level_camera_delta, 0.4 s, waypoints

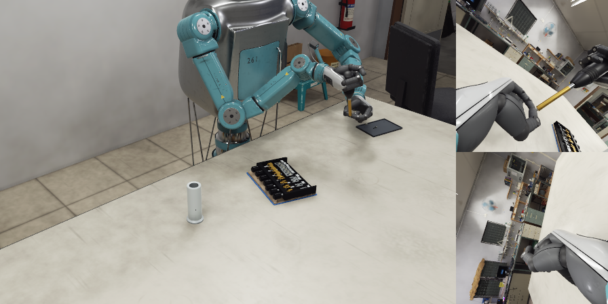R 426 507 1424, 95 -28 -13, -1 41 -91, 0, tips 36 63 103, 19 34 72, 5 33 71. L 410 694 1508, -69 14 -71, -72 -5 69, 0, tips 18 -41 105, 19 -53 108, 7 -46 62. Base. Camera 823, 0 48 88, 100 0 0

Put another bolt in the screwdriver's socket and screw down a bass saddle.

R500500500500500500500t498503499i502510484m500510485 L498500498500500500500t502493496i501506497m500500500
